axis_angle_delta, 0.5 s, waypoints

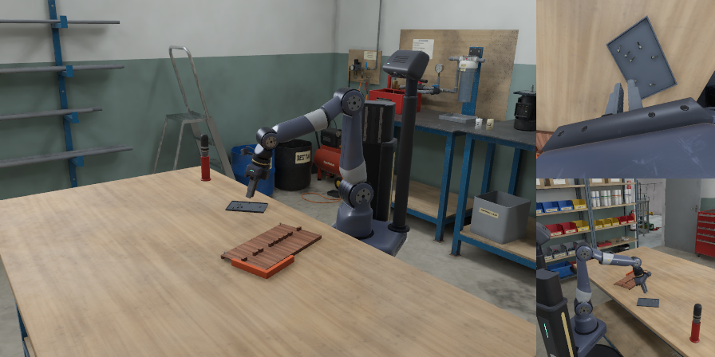R 356 -313 71, 11 -26 -96, -99 -9 -9, 11. Base. Camera 1806 550 660, -84 -46 -30, -48 88 0

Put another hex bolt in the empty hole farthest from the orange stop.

position: -3.4 -6.1 -0.4; rotation: -0.87 0.04 0.48 24.8
